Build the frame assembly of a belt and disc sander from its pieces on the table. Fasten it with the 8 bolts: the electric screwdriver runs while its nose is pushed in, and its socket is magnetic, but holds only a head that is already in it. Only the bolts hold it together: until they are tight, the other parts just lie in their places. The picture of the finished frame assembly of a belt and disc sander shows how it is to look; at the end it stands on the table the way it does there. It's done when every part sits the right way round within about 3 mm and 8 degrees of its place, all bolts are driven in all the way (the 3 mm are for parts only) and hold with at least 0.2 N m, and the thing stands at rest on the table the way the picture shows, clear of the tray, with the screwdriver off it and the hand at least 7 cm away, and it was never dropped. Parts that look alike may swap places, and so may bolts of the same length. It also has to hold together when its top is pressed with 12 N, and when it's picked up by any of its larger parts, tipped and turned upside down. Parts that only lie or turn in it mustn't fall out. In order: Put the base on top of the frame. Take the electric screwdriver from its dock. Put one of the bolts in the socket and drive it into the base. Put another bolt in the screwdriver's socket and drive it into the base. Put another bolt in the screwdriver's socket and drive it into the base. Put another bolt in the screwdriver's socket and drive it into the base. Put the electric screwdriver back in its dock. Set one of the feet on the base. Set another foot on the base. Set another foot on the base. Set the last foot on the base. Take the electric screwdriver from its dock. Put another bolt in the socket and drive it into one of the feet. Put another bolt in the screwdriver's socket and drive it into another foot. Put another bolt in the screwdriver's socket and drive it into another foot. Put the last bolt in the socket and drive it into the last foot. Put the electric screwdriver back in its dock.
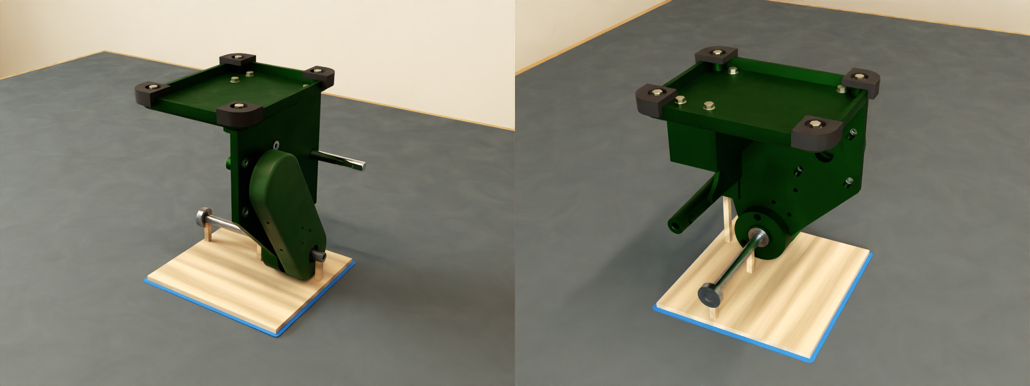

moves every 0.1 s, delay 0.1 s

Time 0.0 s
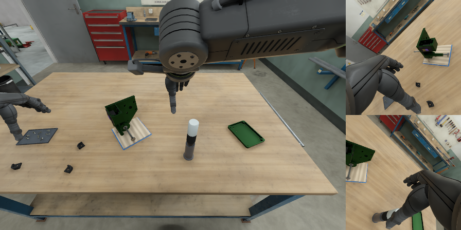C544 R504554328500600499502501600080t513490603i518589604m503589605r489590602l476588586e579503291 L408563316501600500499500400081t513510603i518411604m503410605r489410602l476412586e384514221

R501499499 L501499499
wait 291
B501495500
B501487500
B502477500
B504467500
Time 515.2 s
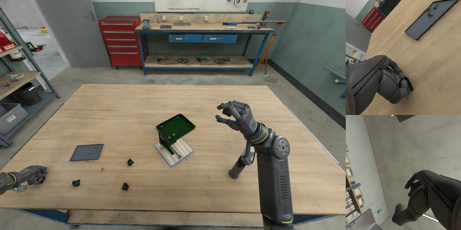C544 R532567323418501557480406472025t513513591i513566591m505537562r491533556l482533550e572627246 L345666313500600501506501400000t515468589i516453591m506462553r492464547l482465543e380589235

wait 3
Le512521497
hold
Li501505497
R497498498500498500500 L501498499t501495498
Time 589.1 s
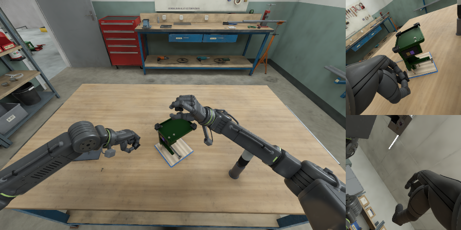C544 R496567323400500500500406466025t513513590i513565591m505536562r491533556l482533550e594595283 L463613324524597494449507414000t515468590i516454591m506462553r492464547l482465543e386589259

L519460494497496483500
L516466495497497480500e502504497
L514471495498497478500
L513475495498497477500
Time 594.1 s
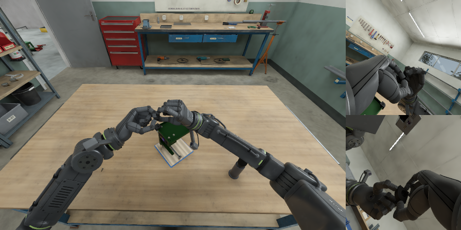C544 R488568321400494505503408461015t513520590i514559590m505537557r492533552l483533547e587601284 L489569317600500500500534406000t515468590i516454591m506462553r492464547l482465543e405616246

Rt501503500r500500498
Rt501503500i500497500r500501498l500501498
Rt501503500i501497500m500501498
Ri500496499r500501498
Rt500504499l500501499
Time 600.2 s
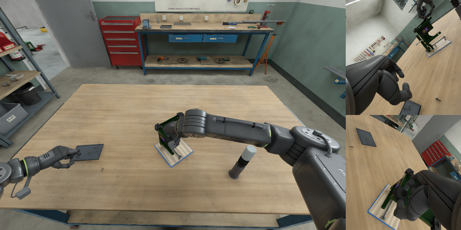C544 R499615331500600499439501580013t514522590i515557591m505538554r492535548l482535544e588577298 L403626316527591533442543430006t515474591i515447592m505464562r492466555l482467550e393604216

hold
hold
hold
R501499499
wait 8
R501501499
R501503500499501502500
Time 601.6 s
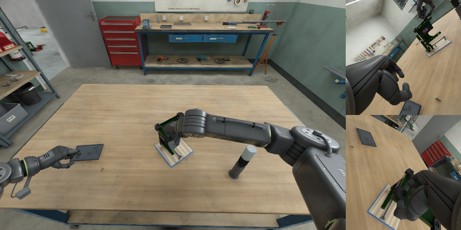C544 R499615331500600500439500579013t514522590i515557591m505538554r492535548l482535544e588577298 L403626316527591533442543430006t515474591i515447592m505464562r492466555l482467550e393604216

R502506500498501503500
R502507501498501504500
R502507501499501503500
R501505501
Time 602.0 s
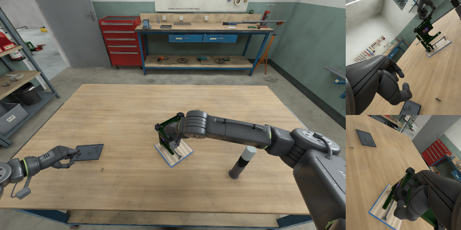C544 R499617331497600497440500580013t514522590i515557591m505538554r492535548l482535544e589579297 L403626316527591533442543430006t515474591i515447592m505464562r492466555l482467550e393604216

R500503502
R500502502
R501501502
R501500502
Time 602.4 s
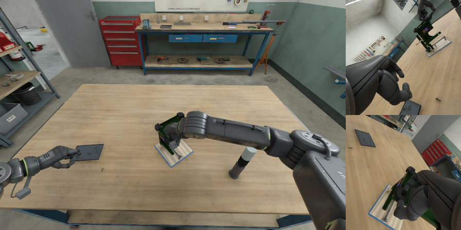C544 R499618332496600497440500580013t514521590i515557591m505538554r492535548l482535544e589579297 L403626316527590533442543430006t515474591i515447592m505464562r492466555l482467550e393604216

R501501502
hold
R501501501
hold
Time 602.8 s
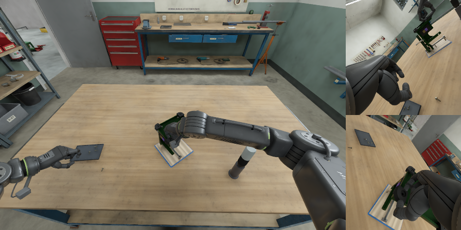C544 R499618333496600498440500580013t514521591i515556591m505538554r492535548l482535544e588579297 L403626317527590533442543430006t515474591i515447592m505464562r492466555l482467550e393604216

hold
hold
hold
hold
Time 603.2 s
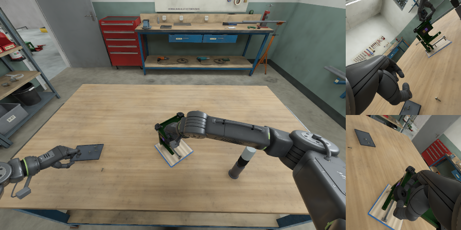C544 R499618333496600498440500580013t515521591i515556591m505538554r492535548l482535544e588579297 L403626317527590533442543430006t515474591i515447592m505464562r492466555l482467550e393604216

hold
hold
hold
hold
hold
hold
Rt499504498
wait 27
Rt498504499
hold
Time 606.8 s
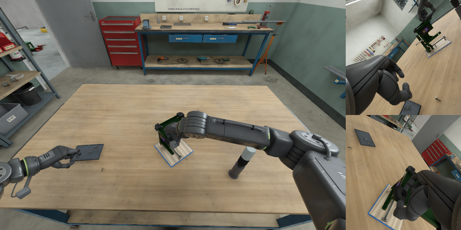C544 R499618333496600498440500580013t514521590i515556591m505538554r492535548l482535544e588579297 L403626317527590533442543430006t515474591i515447592m505464562r492466555l482467550e393604216

hold
hold
hold
hold
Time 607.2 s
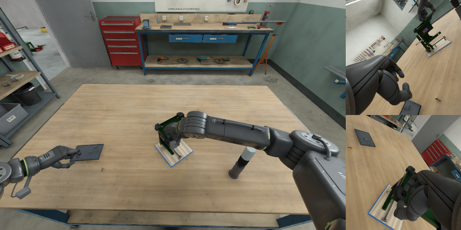C544 R499618333496600498440500580013t514521591i515556591m505538554r492535548l482535544e588579297 L403626317527590533442543430006t515474591i515447592m505464562r492466555l482467550e393604216

hold
hold
hold
hold
hold
Rt500504498
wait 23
Rt500502500i500499500
Rt500499500i500501500
hold
Rt500498500i500502500
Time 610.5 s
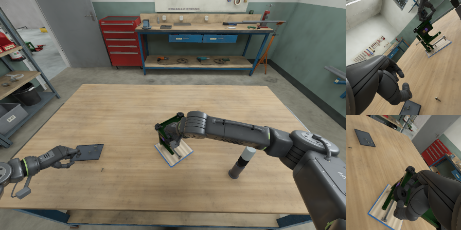C544 R499618333496600498440500580014t514520591i515557591m505538554r492535548l482535544e588579297 L403626317527590533442543430006t515474591i515447592m505464562r492466555l482467550e393604216

hold
Rt499499500
R500495499t499496500i500504500
R500490499t499498500i500501500
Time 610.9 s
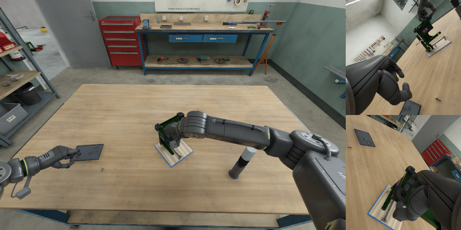C544 R499618333496600498440500580017t514518591i515559591m505538554r492535548l482535544e588579297 L403626316527591533442543430006t515474591i515447592m505464562r492466555l482467550e393604216

R502484498499500502500t499495499i499505500m500499503r500500501l500500501
R505479497498501504500t500499500i499502500m500500505
R508477496496502507500t500498500i499504500m500499506r500499505l500499504
R510478494494503510500m500500505r500500504
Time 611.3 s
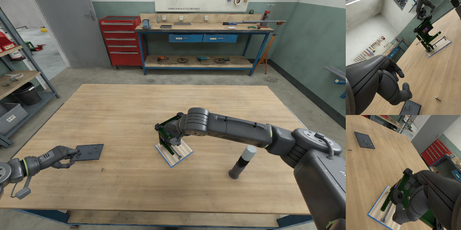C544 R500614333494600497441499581023t513514590i514563591m505537556r492535549l482535544e589578297 L403626316527590533442543430006t515474591i515447592m505464562r492466555l482467550e393604216

R514483492492504514500m500500504r500499503l500500503e523497486
R516488489490504518500r500500502l500500501
R518490488489505520500l500500501
R518492487489505521500r500499503l500499502
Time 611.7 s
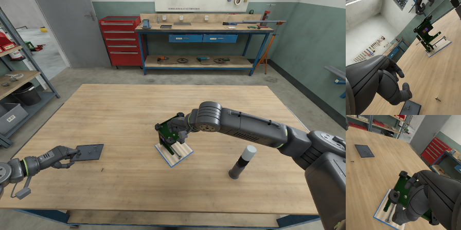C544 R503608330480597489444498583024t513514591i514565591m505537562r492534553l482534548e596577293 L403626316527590533442543430006t515474591i515447592m505464562r492466555l482467550e393604216

R518492488488506521500
R517493488488506521500
R518493489488506521500
R518493488488505521500
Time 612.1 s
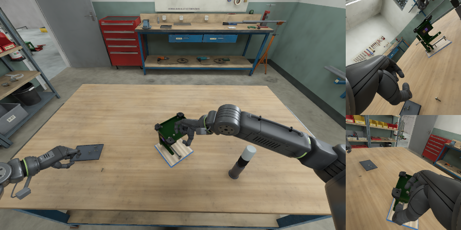C544 R508605326453585477451497587024t513514591i514565591m505537562r492533556l482533550e608579281 L403626316527590533442543430006t515474591i515447592m505464562r492466555l482467550e393604216

R518493488488505521500
R517493487489505521500
R517493487489506521500
R517493487488506521500
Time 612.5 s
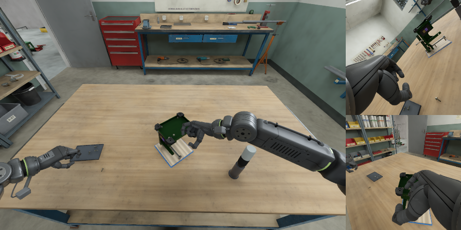C544 R513602321433568470458498590024t513514591i514565591m505537562r492533556l482533550e616579271 L403626316527590533442543430006t515474591i515447592m505464562r492466555l482467550e393604216

R517494487488505521500
R517494487488505521500
R517494487488505521500
R516495488488506521500
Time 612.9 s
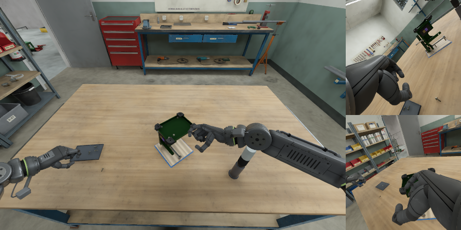C544 R518599317417545467463501593024t513514591i514565591m505537562r492533556l482533550e621579261 L403626316527590533442543430006t515474591i515447592m505464562r492466555l482467550e393604216

R516495487488506521500
R516495487489506521500
R516494486489505521500
R516494486488505521500
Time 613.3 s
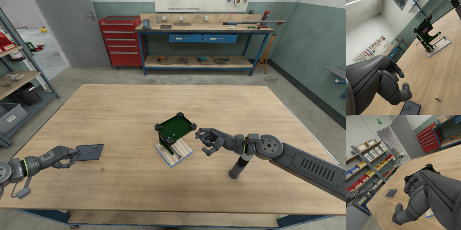C544 R523596313407519469469506595024t513514591i514565591m505537562r492533556l482533550e623583250 L403626316527590533442543430006t515474591i515447592m505464562r492466555l482467550e393604216

R519495486488506520500e498520462
R523496486487507518500e497518458
R531496485486509514500e500509453
R539495485484510511500e502497450
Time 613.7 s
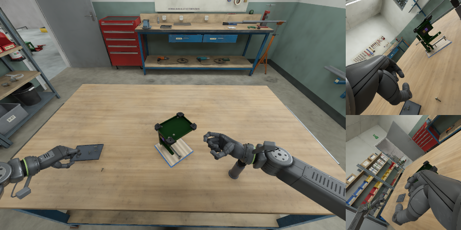C544 R530593310403494475475514596024t513514591i514565591m505537562r492533556l482533550e623587237 L403626316527590533442543430006t515474591i515447592m505464562r492466555l482467550e393604216

R547495484482512507500e503488445
R554495483480512505500e499485440
R557495483480512503500e494487440
R557495484480512502500e488492443
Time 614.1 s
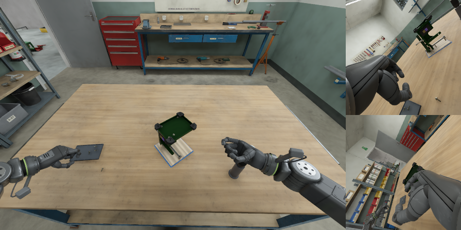C544 R546591306402483491486533594024t513514591i514565591m505537562r492533556l482533550e623582218 L403625317527590533442543430006t515474591i515447592m505464562r492466555l482467550e393604216

R557495485480513501500e483498447
R557496485479513501500e480502452
R558496486479514501500e478506459
R557497487480513502500e478510468
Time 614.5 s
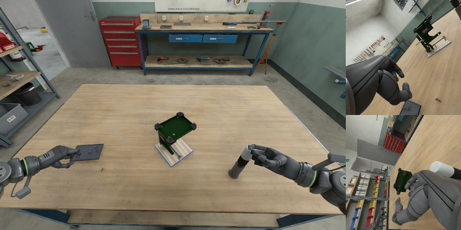C544 R565589302402482510499553585024t513514591i514565591m505537562r492533556l482533550e617582201 L403625317527590533442543430006t515474591i515447592m505464562r492466555l482467550e393604217

R552501490484512501500e479516479
R546506494489510499500e481522489
R537515501498507497500
R528524508506504495500
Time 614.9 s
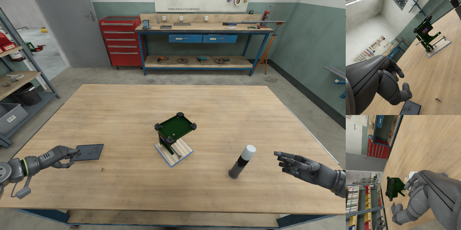C544 R582590300405485526510567574024t513514591i514565591m505537562r492533556l482533550e611588196 L403625317527590533442543430006t515474591i515447592m505464562r492466555l482467550e393604217

R520530513513501493500
R514534516517499492500
R511536517520498490500
R510537517521498490500
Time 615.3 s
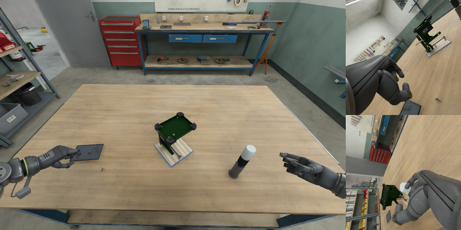C544 R589600304404488525515554583024t513514591i514565591m505537562r492533556l482533550e607598202 L403625317527591533442542430006t515474591i515447592m505464562r492466555l482467550e393604217

R509537517522498489500
R508537517522498490500
R507536517521497490500e486526530
R506534516520498490500
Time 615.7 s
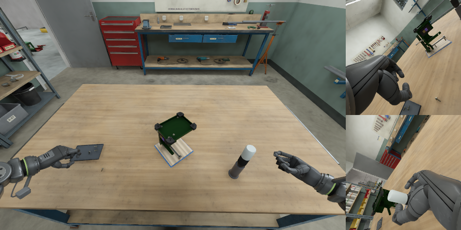C544 R592613310402494520517529594024t513514591i514565591m505537562r492533556l482533550e601610212 L403625317527591533442542430006t515474591i515447592m505464562r492466555l482467550e393604216

R506530515518498491500
R505524512515499493500
R503516508510499495500
hold
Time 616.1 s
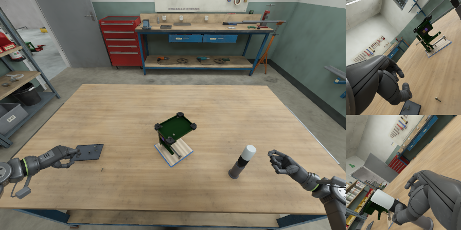C544 R594622314401498517517509598024t513514591i514565591m505537562r492533556l482533550e598614219 L403625317527591533442542430006t515474591i515447592m505464562r492466555l482467550e393604216

hold
hold
hold
hold
hold
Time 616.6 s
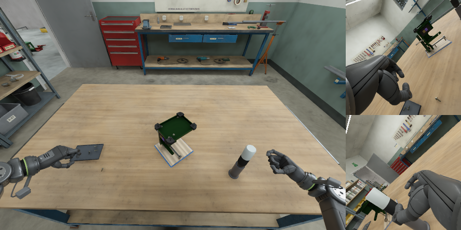C544 R594624315401500517516505599025t513514591i514565591m505537562r492533556l482533550e597615221 L403625317527591533442542430006t515474591i515447592m505464562r492466555l482467550e393604216

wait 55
Rt500500501i500501502m500500501
Rt501497506i500506508m500500510r500499504l501500501
Rt501488512i501515513m499508527r499501520l501498512
Rt501480512i502519511m498532539r498523542l499508533
Rt499480507i504514505m498550532r498546542l495536539
Rm499539517r499555525l493555524
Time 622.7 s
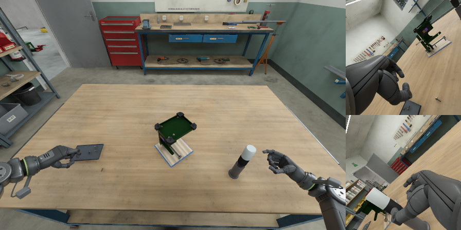C544 R594624315401500516516505599057t514499604i515584605m504553597r491541588l483533573e597615221 L403625317527591533442543430006t515474591i515447592m505464562r492466555l482467550e393604216

Rt499494499i502503499m500523502r500533507l495544506
Rm500511499r500515499l499523495
Rr500507499l500509496
Rm500504500
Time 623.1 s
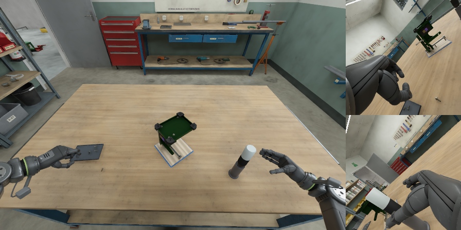C544 R594624315401500516516505599080t513490603i517585605m503586605r490585603l476583588e597615221 L403625317527591533442542430006t515474591i515447592m505464562r492466555l482467550e393604216

hold
hold
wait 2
R493499501
R484499503e497501496
